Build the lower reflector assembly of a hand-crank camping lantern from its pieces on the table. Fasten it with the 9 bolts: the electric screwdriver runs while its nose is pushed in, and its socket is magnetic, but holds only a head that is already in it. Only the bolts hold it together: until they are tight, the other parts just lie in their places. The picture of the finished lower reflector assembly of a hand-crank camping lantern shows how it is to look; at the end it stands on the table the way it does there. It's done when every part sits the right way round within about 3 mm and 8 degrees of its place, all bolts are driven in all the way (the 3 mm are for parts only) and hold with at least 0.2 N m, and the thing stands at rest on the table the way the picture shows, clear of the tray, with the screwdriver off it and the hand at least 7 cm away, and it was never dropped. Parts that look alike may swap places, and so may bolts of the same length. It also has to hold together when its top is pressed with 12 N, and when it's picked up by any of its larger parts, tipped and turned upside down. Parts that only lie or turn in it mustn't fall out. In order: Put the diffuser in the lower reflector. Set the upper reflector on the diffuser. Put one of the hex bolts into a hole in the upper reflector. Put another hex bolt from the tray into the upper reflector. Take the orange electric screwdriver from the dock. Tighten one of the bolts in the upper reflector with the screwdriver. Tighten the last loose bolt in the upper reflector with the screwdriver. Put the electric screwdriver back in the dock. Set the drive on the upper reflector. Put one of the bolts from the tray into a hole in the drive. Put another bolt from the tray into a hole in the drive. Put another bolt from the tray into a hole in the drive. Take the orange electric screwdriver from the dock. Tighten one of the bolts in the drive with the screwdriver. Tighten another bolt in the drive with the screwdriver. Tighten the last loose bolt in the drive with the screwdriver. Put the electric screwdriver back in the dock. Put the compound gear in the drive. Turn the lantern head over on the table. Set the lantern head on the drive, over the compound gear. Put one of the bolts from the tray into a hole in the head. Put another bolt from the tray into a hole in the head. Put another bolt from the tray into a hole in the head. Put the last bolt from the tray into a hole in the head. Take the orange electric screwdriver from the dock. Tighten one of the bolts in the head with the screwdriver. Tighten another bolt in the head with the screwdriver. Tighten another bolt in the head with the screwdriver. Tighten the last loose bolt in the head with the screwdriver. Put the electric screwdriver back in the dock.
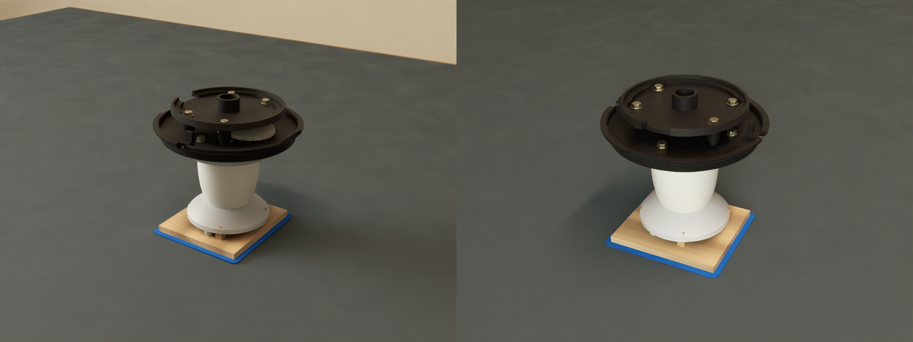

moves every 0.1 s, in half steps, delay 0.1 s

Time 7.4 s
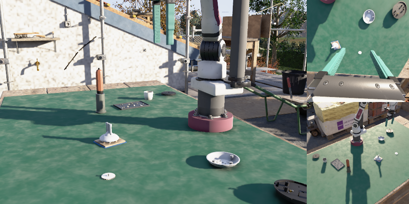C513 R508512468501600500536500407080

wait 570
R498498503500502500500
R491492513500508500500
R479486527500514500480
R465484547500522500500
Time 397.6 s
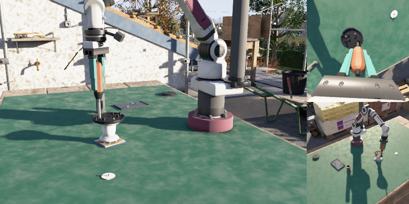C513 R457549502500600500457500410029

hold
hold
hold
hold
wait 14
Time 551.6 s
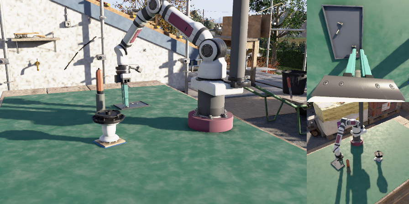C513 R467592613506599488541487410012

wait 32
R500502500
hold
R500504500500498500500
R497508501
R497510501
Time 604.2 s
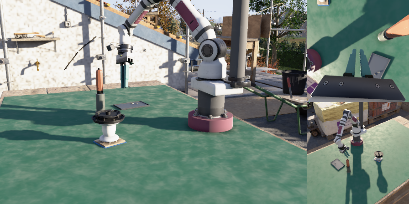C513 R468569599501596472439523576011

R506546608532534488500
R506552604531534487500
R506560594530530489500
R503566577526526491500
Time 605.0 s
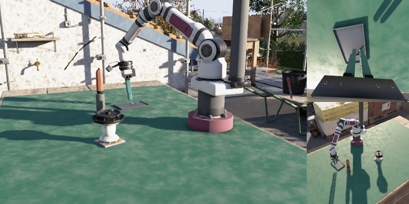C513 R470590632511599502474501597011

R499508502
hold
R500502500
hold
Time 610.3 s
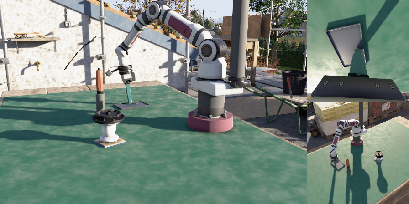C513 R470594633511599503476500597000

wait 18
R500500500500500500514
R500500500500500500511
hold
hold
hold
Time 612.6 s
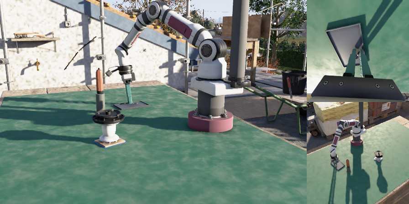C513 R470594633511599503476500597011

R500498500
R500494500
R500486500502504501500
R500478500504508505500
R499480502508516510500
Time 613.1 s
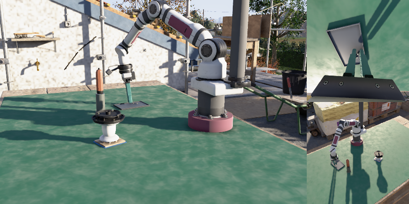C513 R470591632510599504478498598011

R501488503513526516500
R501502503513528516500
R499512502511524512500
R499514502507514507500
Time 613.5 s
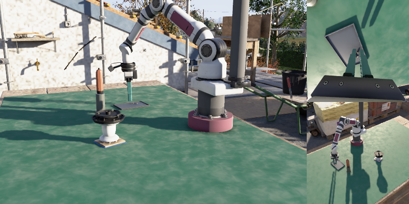C513 R470591633501599512497488599011

R500508500504506505500
R500504500
R500502500500500500500
hold
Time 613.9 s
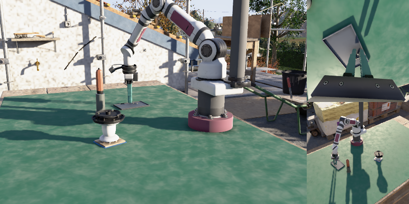C513 R470592633499599514500486599011

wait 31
R502500501500498500500
R503500502500496500500
R504502501500494500500
R506504502500490500500
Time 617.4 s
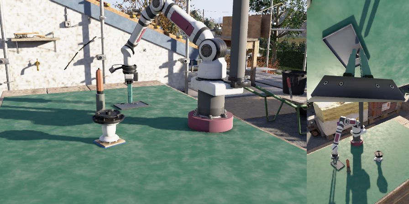C513 R470592633499599514498486599011

R506504502500490500500
R506506502500492500500
R504508501
R503508499
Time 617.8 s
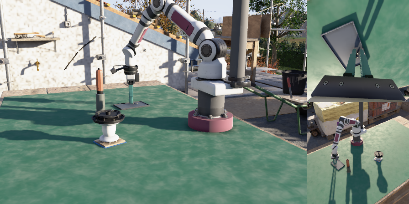C513 R472593634498599514492486599011

hold
R498502499
R498502499500500500489
hold
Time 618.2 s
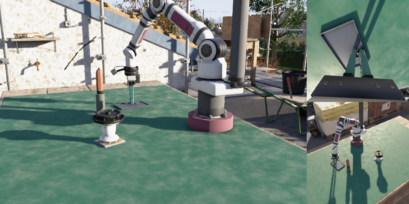C513 R472594634498599514492486599011

hold
hold
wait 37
R500500500
R500496500
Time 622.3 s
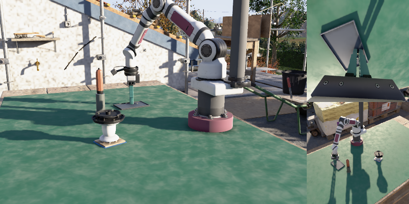C513 R472594633498599514492486599006

R499488497500498500500
R499472487497492501500
R498456474496486499500
R499446456489478498500
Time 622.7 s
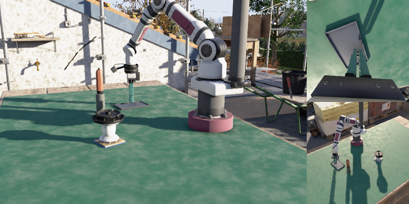C513 R471589631497599513487487598006

R501442435482470498500
R500444415478462497500
R499450402474456499500
R499458395471454500500
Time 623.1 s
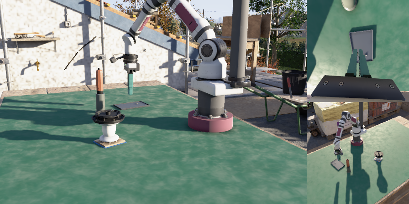C513 R471577614497600499461500592006

R498464390468454500500
R498468387466454503500
R499470385465452505500
R500472384464452507500
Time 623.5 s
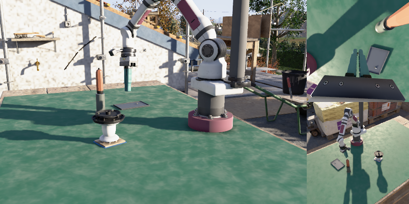C513 R471570591498597476433516572006

R500474384462452510500
R500476384458454512500
R502480385458454512500
R503482383457456514500
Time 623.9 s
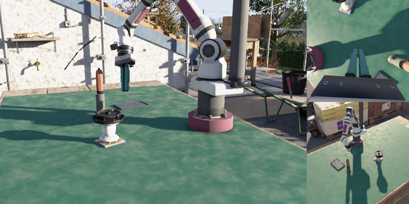C513 R471565566503587452412525539006

R503482383453458516500
R502484385451460518500
R502486385450462519500
R502488385448464520500
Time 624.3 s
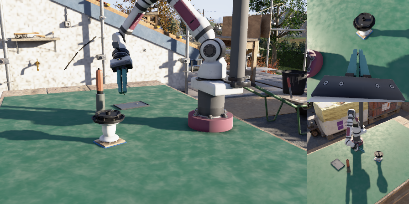C513 R471561542511568428402520503006

R502492385445468520500
R502500387444472522500
R502508395444480522500
R500516412449488518500
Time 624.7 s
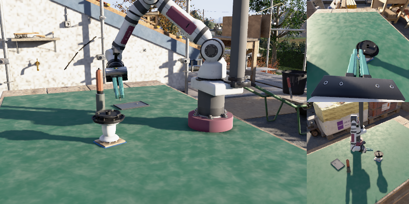C513 R471561518520539410402501478006

R499522434458494512500
R501522457471498507500
R500520476485500504500
R498512492493502503500
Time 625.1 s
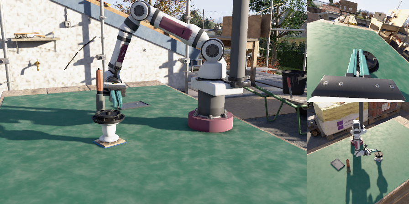C513 R471565508521519404403489476006

hold
R500502500500500500500
hold
hold
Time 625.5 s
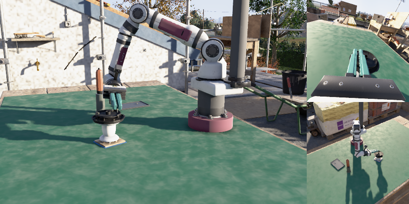C513 R471566508521519404403489477006

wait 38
R501500498501500498500
R501502498
R501504498
R500506500
R500506500
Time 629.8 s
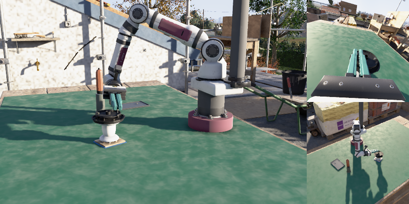C513 R471566508521519404403490477006

hold
hold
hold
hold
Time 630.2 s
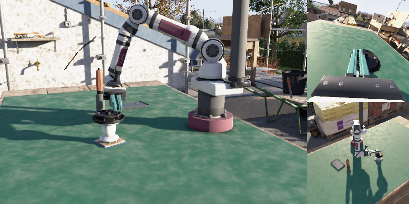C513 R471567508521519404403490477006

hold
hold
hold
hold
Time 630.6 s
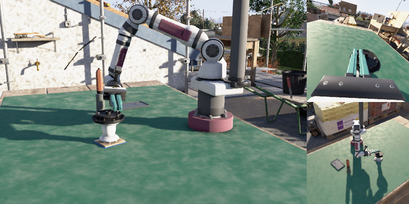C513 R471567508521519404403490477006

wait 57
R500500500500500500515
R500500500500500500505
hold
hold
hold
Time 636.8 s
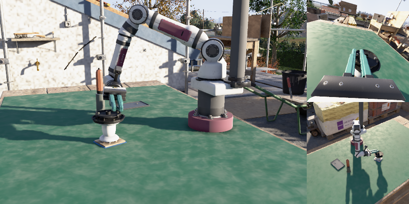C513 R471567508521519404403490477011

hold
R500498500
R499494502
R499486504502500501500
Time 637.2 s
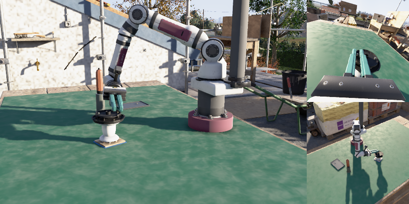C513 R471567508521519404403490477011

R502476508503498502500
R502466521510498507500
R502460540519498511500
R501464562530498516500
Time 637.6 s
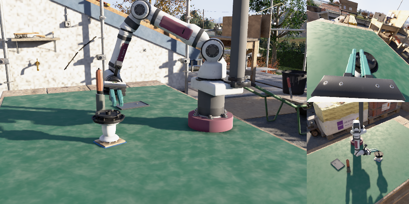C513 R472561511521525405404487476011

R503474584541498518500
R505488603548500518500
R505502613550504515500
R503510616548508511500
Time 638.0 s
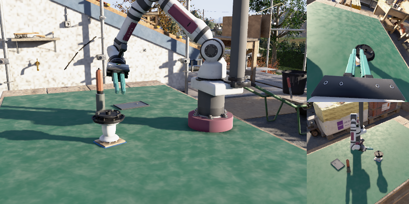C513 R472556530515554417406483472011

R502514618548510508500
R503518619548510508500
R505520620547510506500
R505522620544510503500
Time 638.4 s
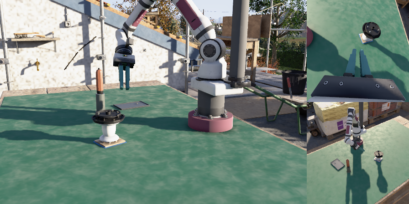C513 R473560554505579439404486474011

R505524620544512503500
R505524620542512502500
R506526621540512501500
R508530619539512500500
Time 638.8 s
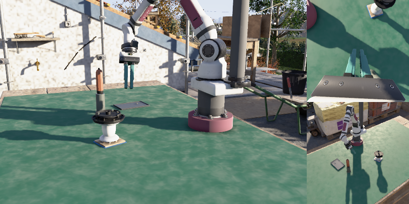C513 R475564579499593464403491479011

R507532617538510502500
R507534614536510501500
R506538611534510499500
R506544608532508500500
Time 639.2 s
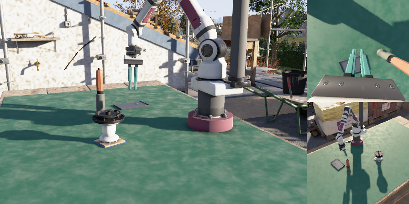C513 R476571604497599488401495486011

R506550604529506500500
R507558592524504500500
R505562577523502499500
R505560557516502499500
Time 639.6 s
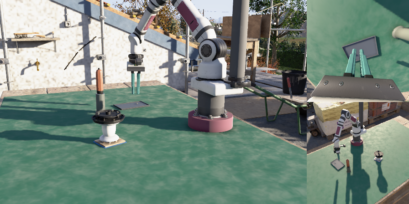C513 R478583624497600505401498489011

R503550534510500500500
R502534518
R500518507
R499508502503500499500
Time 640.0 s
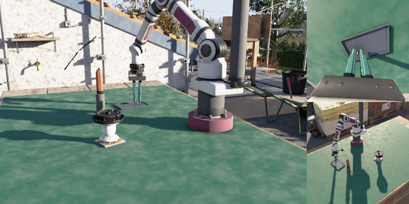C513 R479592630498599511401499489011

hold
hold
hold
hold
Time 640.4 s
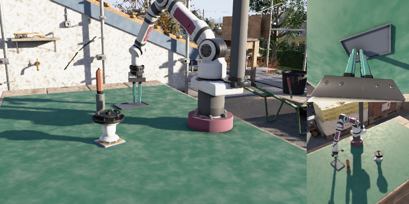C513 R479592631498599512401500489011

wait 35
R500502500500496500500
R502504501500494500500
R502506501500492500500
R500508500500492500500
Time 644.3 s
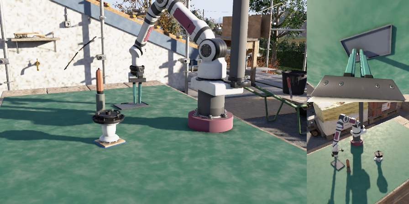C513 R479593631498599512401500485011

R499508502
R499506502
R500504500
hold
